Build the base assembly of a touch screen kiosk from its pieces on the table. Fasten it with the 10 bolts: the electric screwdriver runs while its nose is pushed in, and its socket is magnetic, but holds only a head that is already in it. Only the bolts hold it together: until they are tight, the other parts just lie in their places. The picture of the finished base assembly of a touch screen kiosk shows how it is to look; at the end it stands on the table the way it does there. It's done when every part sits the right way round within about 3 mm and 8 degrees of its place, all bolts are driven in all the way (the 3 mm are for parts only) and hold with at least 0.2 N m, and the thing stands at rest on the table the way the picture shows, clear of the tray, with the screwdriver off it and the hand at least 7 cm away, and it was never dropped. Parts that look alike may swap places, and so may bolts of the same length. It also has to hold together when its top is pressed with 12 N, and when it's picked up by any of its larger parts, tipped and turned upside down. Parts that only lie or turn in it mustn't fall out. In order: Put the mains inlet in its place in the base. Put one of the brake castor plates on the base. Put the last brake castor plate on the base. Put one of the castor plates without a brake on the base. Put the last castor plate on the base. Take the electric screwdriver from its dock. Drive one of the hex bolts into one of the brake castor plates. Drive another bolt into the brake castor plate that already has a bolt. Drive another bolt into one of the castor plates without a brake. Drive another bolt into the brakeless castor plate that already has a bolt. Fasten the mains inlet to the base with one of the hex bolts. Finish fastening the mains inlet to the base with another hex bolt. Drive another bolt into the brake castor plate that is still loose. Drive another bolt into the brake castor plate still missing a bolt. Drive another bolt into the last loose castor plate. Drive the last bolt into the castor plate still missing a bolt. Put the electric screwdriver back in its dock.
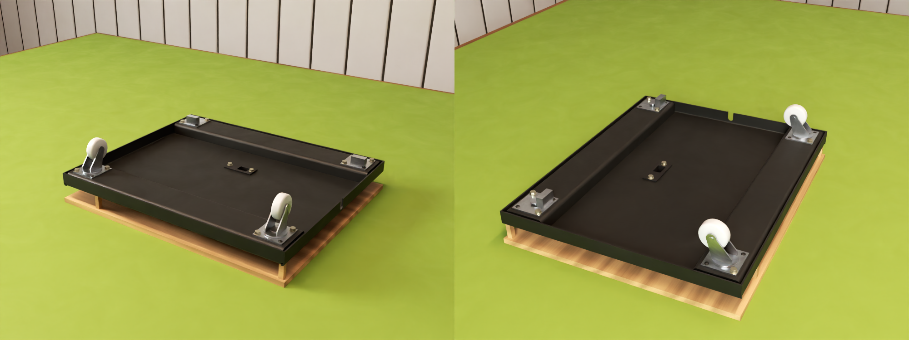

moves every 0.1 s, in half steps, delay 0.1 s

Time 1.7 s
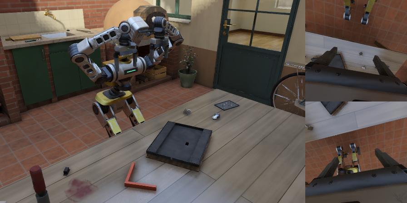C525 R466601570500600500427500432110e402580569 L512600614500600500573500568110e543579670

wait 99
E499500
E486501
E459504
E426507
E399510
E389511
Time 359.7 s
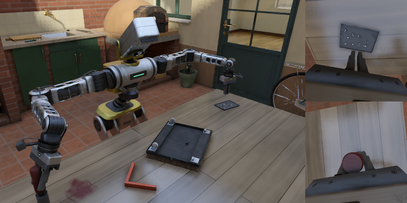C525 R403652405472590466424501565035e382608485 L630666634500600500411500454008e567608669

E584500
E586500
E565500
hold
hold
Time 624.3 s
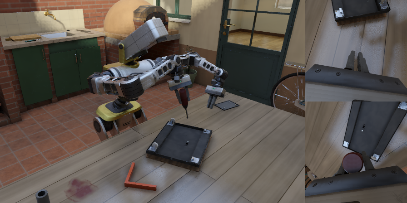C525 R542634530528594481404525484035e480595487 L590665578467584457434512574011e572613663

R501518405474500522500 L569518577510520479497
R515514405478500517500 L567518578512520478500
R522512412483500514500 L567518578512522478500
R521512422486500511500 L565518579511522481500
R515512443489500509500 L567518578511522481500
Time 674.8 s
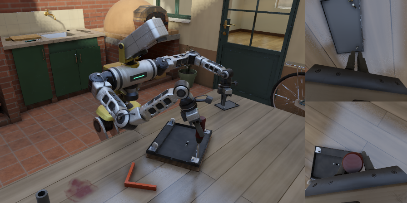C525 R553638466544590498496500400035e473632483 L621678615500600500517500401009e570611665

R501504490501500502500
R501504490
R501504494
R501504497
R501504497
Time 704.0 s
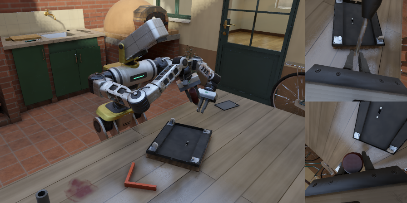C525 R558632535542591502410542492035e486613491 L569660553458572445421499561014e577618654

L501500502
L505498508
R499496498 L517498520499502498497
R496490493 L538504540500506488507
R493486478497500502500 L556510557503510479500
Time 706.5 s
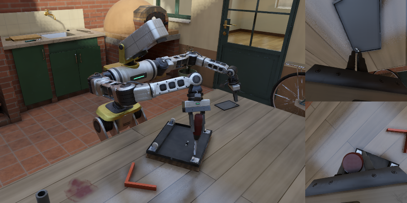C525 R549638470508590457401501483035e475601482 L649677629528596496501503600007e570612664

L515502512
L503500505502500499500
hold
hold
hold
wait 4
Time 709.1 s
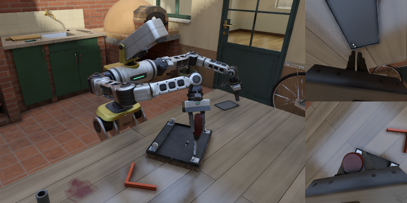C525 R549638470508590457401501483035e475601482 L651677631531595498504500600007e571613664

hold
hold
hold
hold
hold
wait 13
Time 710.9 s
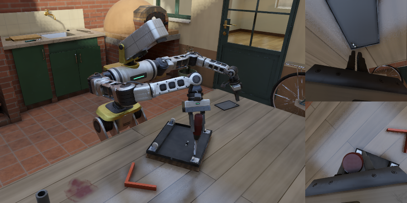C525 R549638470508590457401501483035e475601482 L651677631531595498504500600007e571613664

hold
hold
hold
hold
hold
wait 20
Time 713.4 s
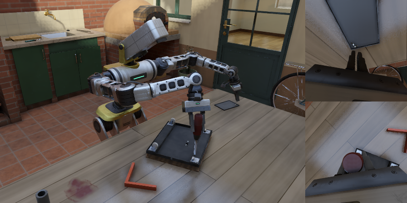C525 R549638470508590457401501483035e475601482 L651677631531595498504500600007e571613664

hold
hold
hold
hold
hold
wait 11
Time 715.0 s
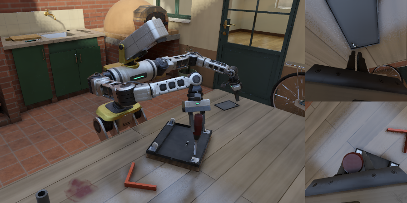C525 R549638470508590457401501483035e475601482 L651677631531595498504500600007e571613664

hold
hold
hold
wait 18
R498500501
R497504502
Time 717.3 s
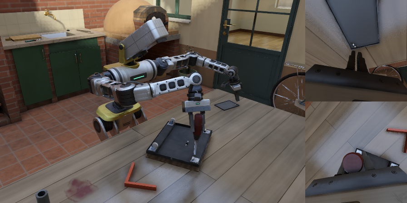C525 R549638470508590457401501483035e475601482 L651677631531595498504500600007e571613664

R494506502
R492506503
R495506503
R498506501
R499504503
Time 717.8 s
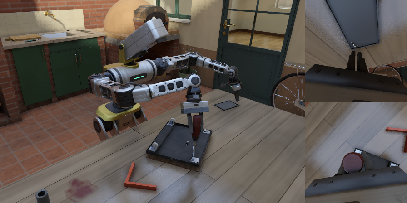C525 R548640470508590457401501483035e474602481 L651677631531595498504500600007e571613664

R499504503
R500504500
R500506500
hold
hold
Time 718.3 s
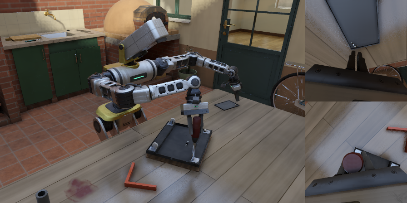C525 R548642470508590457401501483035e474603481 L651677631531595498504500600007e571613664

hold
hold
R500498500
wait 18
L500502500
R501500502 L505506497500498500500
R501504502 L510514494500496500503
R501508502 L512520492500494500503
R501512502 L510522494500494500497
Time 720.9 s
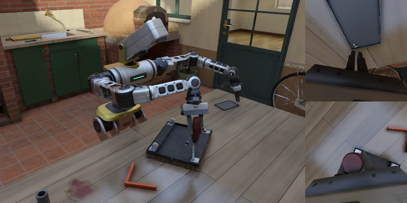C525 R548642470508590457401500483035e474603481 L653679630531595499502501600010e572614662

R500516500 L507520496
R500516500 L502516499502498499500
R502514499 L496508500
R502514499 L492502498500500500500
L490500499
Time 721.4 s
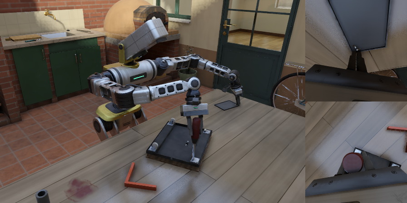C525 R548643470508590456401500483035e474604481 L653683629531595500499500600004e573616660

L489500502
R502514499 L489500502
L490500499
L490502499
R502514499 L490502499
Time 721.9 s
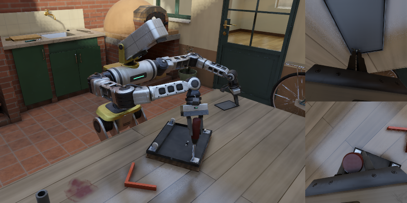C525 R548643470508590457401500483035e474604481 L650683630531595500499500600004e572614663

L490500499
R502514499 L489500498
L490500499
L491500501
R502514499 L491500501
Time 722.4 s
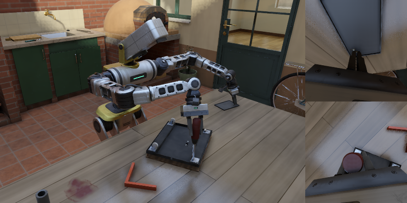C525 R548644470508590457401500483035e474604481 L647683630531595500499500600004e570612664

L490500499
R502514499 L490500499
R502516499 L490500499
L490500499
L490502499
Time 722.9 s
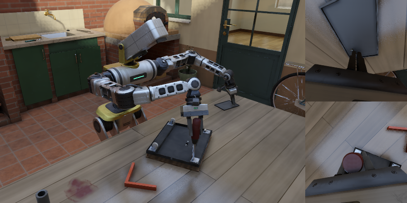C525 R548644470508590457401500483035e474604481 L645683630531595500499500600004e569611666

L490502499
L490500499
L490496499
L492492498500500500504e493502507
L497488502499500510500
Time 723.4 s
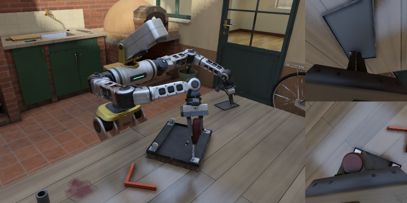C525 R548644470508590456401500483035e474604481 L642683630531595500499500600004e567609668

L499484503501500523500
R502514499 L499484503500500533500
L498488501500500533500e531520463
L498492501499500529500
L499496498500500522500
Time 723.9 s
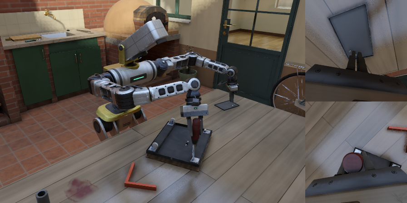C525 R548644470508590456402500483035e474604481 L641679631511599500499500600007e571614663

L499500498501500513500
hold
L502498499500500500500
L502500499
hold
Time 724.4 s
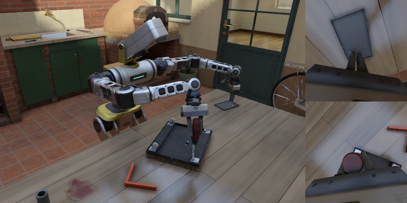C525 R548644470508590456401500483035e474604481 L641678631500600500499500600007e575616659

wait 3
R502512499
R502508499
R500502500
R500494500
R501482502
R502460503
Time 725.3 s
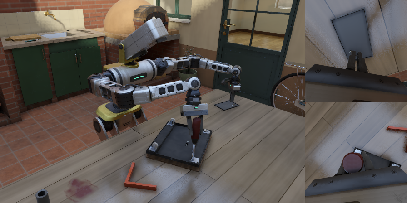C525 R548643470508590456401500483035e474604481 L641678631500600500499500600007e575616659

R502438506
R502446506
R500462504
hold
hold
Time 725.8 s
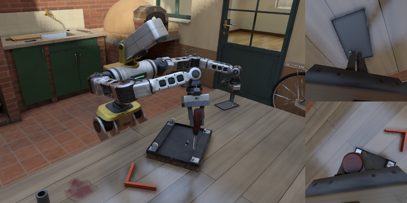C525 R549632472508590457401501483035e475598483 L641678630500600500499500600007e575616659

R500500500
hold
hold
hold
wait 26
L504500495500502493500
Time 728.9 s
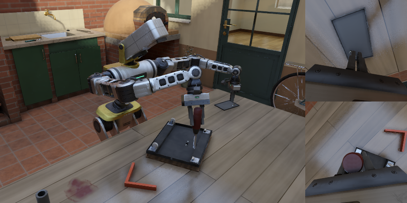C525 R548632472508590457401501483035e475597483 L641678630500600500499500600007e575616659

L510500489500502481500
L518498484501504471500
L520498480499504465500
L519498481498504468500
L515496486498504475500
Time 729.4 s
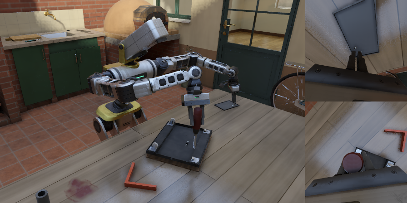C525 R548632472508590457401501483035e475597483 L645678627522597499502500600007e572613663

L508496490500504486500
hold
hold
hold
hold
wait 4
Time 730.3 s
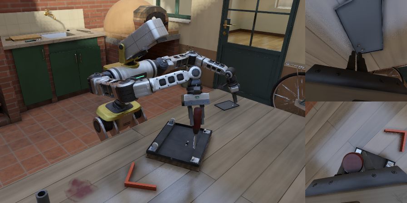C525 R548632472508590457401501483035e475597483 L646677625531595499504500600007e570611665

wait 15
L500506504500496500500
L502516506500492500500
L502522506498492501504
L502522503498494501504
L501518502500496500504
L498512501499498498504
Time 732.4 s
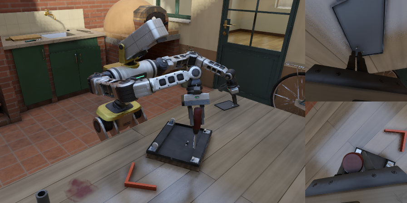C525 R548632472508590457401501483035e475597483 L646681626530595500499501600007e571612664

L494506502499500498497
L489502502
L488502500
L488502500
L488500500
